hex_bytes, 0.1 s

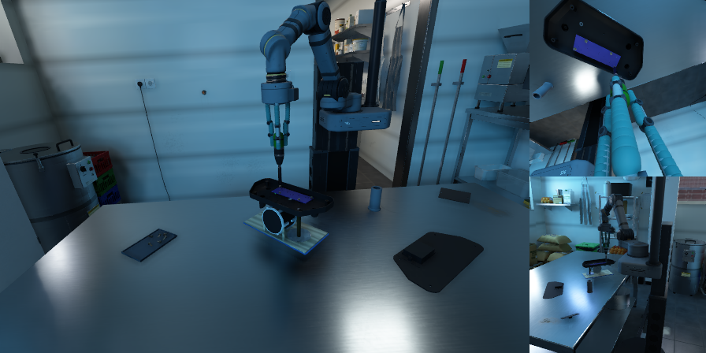R 38 222 860, 1 100 3, -91 2 -42, 35. Base. Camera 512, -2 37 93, 100 5 0

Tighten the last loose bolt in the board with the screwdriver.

80280281A8097F4800FFF800800800
